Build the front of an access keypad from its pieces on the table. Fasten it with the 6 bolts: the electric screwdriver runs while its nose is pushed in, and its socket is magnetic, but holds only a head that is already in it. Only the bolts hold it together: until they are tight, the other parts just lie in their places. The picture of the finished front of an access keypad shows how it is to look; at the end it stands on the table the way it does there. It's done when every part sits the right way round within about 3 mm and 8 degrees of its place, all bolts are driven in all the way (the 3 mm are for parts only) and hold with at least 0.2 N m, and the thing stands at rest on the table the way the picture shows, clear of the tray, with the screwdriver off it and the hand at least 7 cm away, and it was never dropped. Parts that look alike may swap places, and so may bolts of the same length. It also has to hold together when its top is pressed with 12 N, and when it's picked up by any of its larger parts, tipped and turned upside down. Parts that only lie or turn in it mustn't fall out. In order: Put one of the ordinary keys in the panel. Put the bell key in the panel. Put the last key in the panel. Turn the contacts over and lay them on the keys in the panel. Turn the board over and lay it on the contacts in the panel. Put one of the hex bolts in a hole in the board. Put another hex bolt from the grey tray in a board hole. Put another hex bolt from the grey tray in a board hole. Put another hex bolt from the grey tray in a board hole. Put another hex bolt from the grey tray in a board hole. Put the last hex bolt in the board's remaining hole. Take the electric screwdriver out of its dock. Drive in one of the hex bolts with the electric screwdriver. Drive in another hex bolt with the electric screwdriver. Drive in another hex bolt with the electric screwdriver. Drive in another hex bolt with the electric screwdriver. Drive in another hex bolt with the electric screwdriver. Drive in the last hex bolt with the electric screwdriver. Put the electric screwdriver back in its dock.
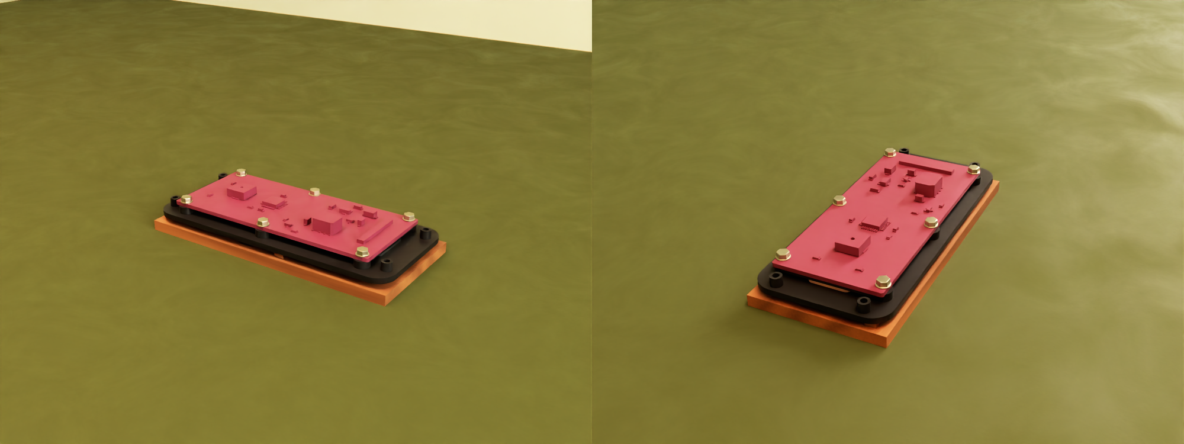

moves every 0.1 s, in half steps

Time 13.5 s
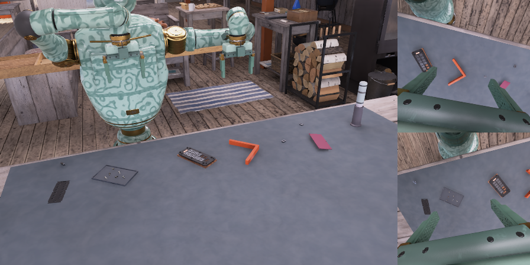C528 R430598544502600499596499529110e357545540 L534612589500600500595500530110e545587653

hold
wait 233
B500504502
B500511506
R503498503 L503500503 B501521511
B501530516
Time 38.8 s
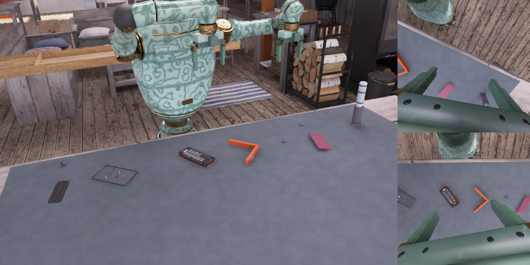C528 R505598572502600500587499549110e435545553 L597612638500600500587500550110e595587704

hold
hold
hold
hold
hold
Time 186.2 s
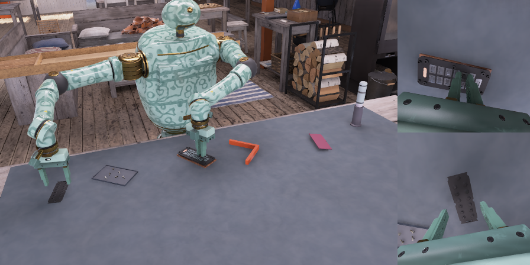C528 R365677500499600501400499492068e353606569 L494679544500600499577500436012e543608595

L500502500
hold
L499502501
L499502501
L500498500
hold
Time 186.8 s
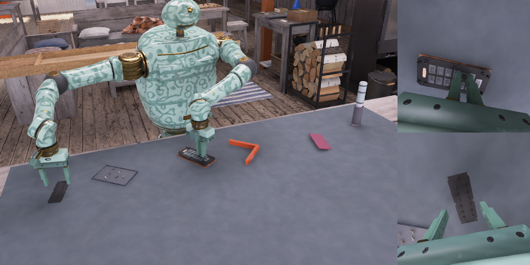C528 R365677500499600501400499492068e353606569 L494680544500600499577500436012e542608595

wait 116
L499498501
hold
hold
L500500503
hold
L501502501
L500502500
hold
L500498500
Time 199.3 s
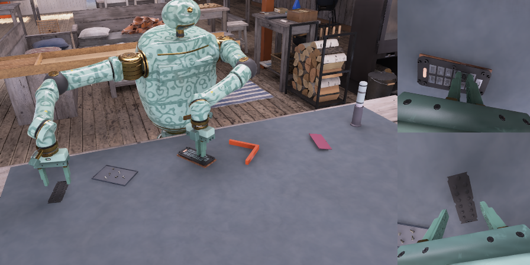C528 R365677500499600501400499492068e353606569 L494680544500600500577500436012e542608595

hold
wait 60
L500500500
L501502499
hold
hold
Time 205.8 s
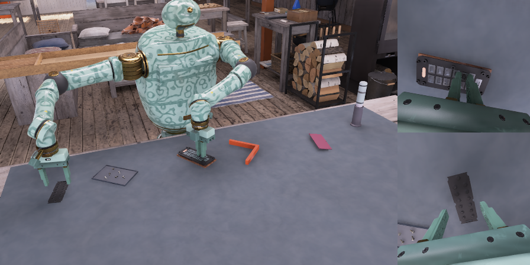C528 R365677500499600501400499492068e353606569 L495680544500600500577500436012e542609595

L500500500
hold
L500502500
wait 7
Le503524503
hold
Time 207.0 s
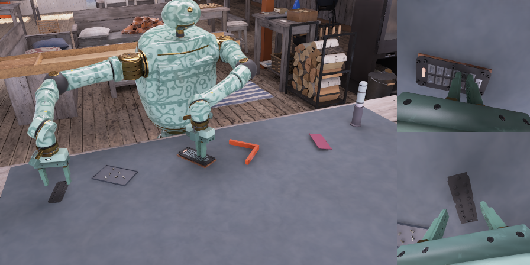C528 R365677500499600501400499492068e353606569 L494680544500600500577500436012e542611595

hold
hold
hold
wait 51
L499500501500500500514
L499500501500500500506
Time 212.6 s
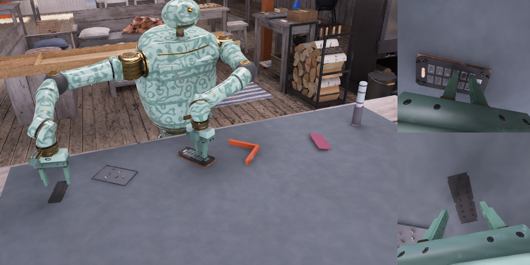C528 R365677500499600501400499492068e353606569 L494680544500600500577500436026e543612595

hold
L501492501499500499497
L500482500499500499506
L499476501
L499476501
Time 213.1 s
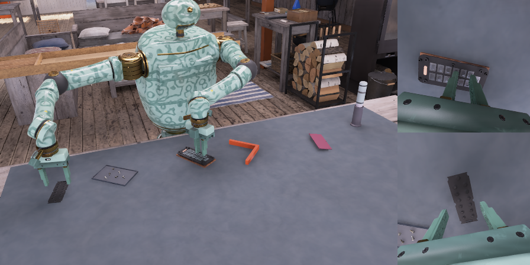C528 R365677500499600501400499492068e353606569 L494677544501600499577499436024e543610595

L501482501
hold
hold
L499500501
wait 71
R499500501500500500497
R500504503500500500507
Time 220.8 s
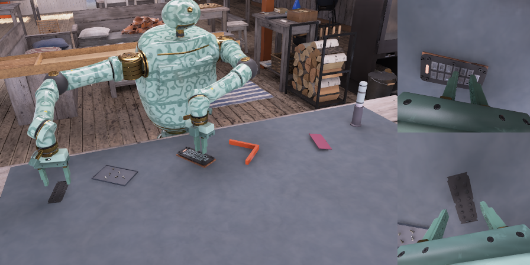C528 R364677500499600501400499492068e353606569 L494675544501600499577499436024e543609595

R499508504500500500505
R497510506
R496510507
R497510506
R497510506499498499496
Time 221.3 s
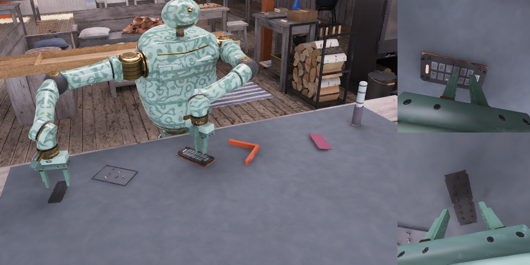C528 R364680501499600501400499492059e353606570 L494675544501600499577499436024e543609595

R499510504
R499508504500500500496
R500508503500500500500
R499510501
R500510500
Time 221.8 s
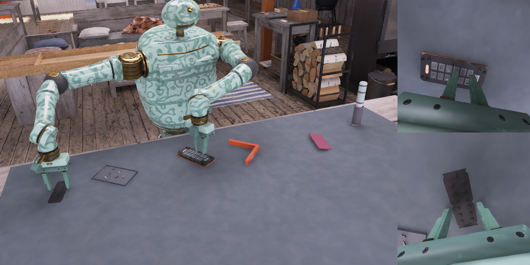C528 R364683502499600501400499491055e353606570 L494675544501600499577499436024e543609595

R501508501
R501504501
R500502500
R500502500
hold
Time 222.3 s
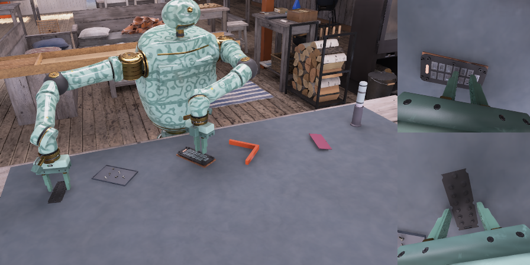C528 R364684502499600500400499492055e353607569 L494675544501600499577499436024e543609595

R501502501
R500504500
R500498500
hold
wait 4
R501500501500500500496
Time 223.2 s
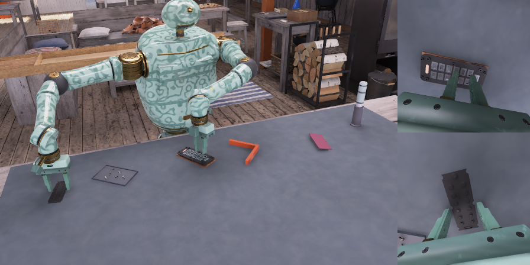C528 R364684501499600501400499491055e353607569 L494675544501600499577499436024e543609595

hold
R501498501500500500496
hold
R499498501500500500496
hold
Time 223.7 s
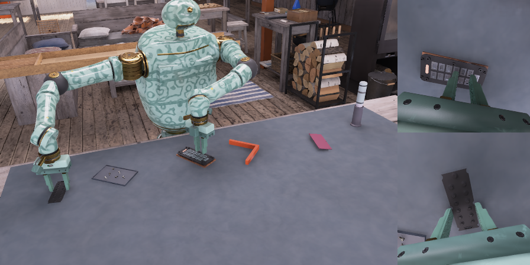C528 R364684502499600501400499491047e353607569 L494675544501600499577499436024e543609595

R500500500500500500496
R500500500
hold
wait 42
R500496500 L501496501499502501505
R499484501 L503490503493506507500
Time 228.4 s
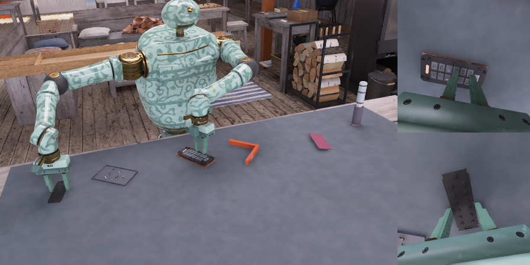C528 R364684501499600501400499491047e353607569 L494675544500600498576499435029e544609595

R504470504501500499500 L506482505488514516500
R526456510504502493500 L512470511479524527500
R549452517508504485500 L516458512469532534505
R575456530513506479500 L519450515462536536500
R594462539516506474500 L519446515458538538505
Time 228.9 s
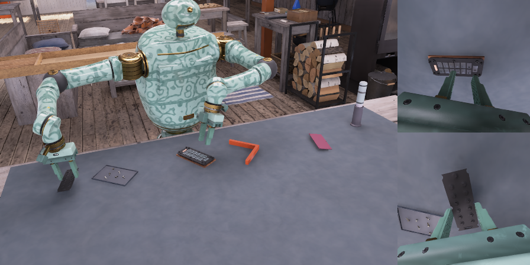C528 R376673506510599507401511495047e352605571 L498665546470593477557498418039e565613605

R601466543518508471500 L521446513457536536500
R604466542520508469500 L522444514455536535505
R604462542520508469500 L521440516451534534500
R603460541518508471500 L519438517449530533504
R604460542521506471500 L519440517449528533500
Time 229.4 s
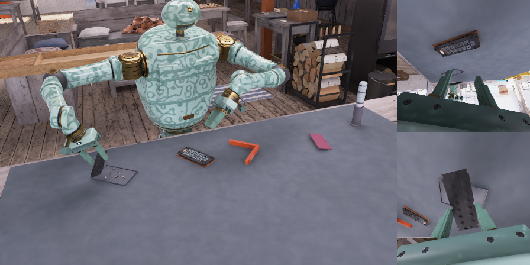C528 R403663517536591521407536506047e352605571 L503650550436563456534472410048e584627626

R604462542521506471500 L519444517448526534504
R606462544521506471500 L521446519447524533500
R605460548521508471500 L521446522445520531503
R602460545521508471500 L522450520444516533500
R600462541523506472500 L518456516446512530500
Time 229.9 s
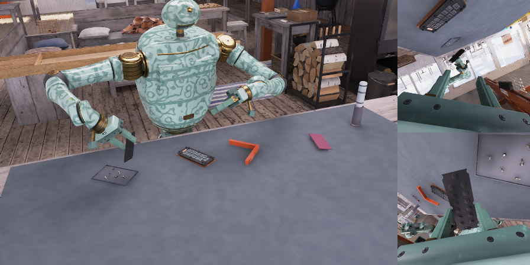C528 R430653529559573535419556520047e354605568 L509636556415518450530439427055e586644644

R600464538523506472500 L503464505456508525500
R601462540523506472500 L490472496470504519500
R601460543523506472500 L481484491484502512500
R603460544523506472500e521504473 L481494491493500505505
R603460541523504472500 L488498495499500501500
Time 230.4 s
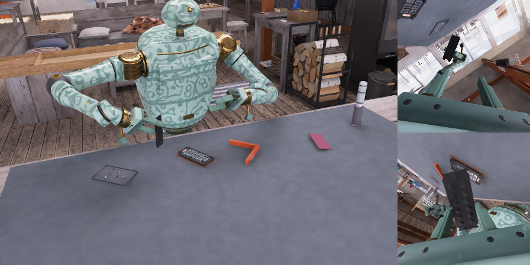C528 R457643540575548545435567536047e359607562 L506631554413499450535429439060e578655646

R601458540523504472500 L497498500501500501497
R599460540523504472500e532510464
R596460540523504472500 L500500500500500500500
R593458537524504473500
R591458536524504473500
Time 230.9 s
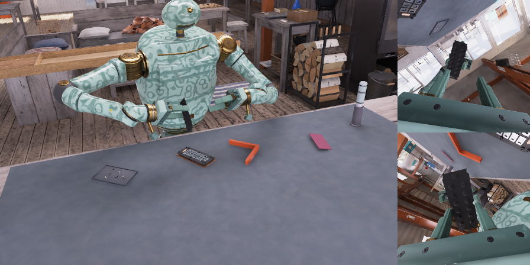C528 R482632551584519551453571552047e368610552 L506631554413499451536430438057e578656646

R585462534521504476500
R577468528519504479500
R555478520515502484500
R532488512509502490500
hold
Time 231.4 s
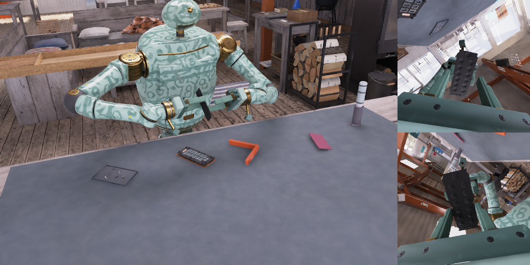C528 R496626556586500550464570562047e379617545 L506631554413499451536430438057e578656646

R503498503
hold
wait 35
L496498499
L488498495501502499500
L481500491501502499503
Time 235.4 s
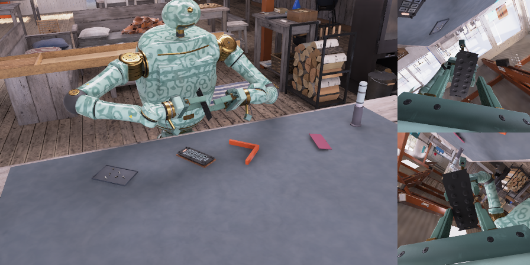C528 R497626556587500550464570562047e379617545 L505631554413500451535430438057e578655644

L474500487503502497500
L472498489503502497495
L478498491
L487500496
hold
